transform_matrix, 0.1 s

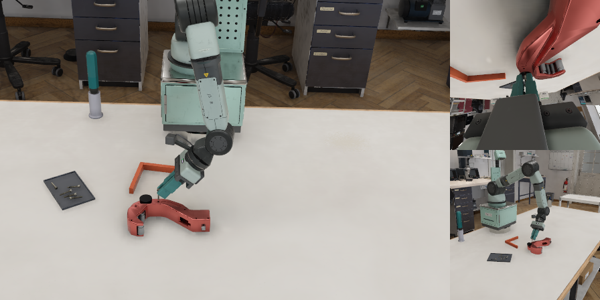R 419 -105 70, 2 -64 -77, 100 4 0, 8. Camera 1730 -39 1091, -83 6 -56, 4 100 5
matrix: -0.031 0.999 0.020 0.419 0.766 0.037 -0.642 -0.105 -0.642 -0.004 -0.767 0.070; gripper: 0.008

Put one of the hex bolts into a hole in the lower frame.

matrix: -0.031 0.999 0.021 0.420 0.766 0.037 -0.641 -0.105 -0.642 -0.004 -0.767 0.069; gripper: 0.005
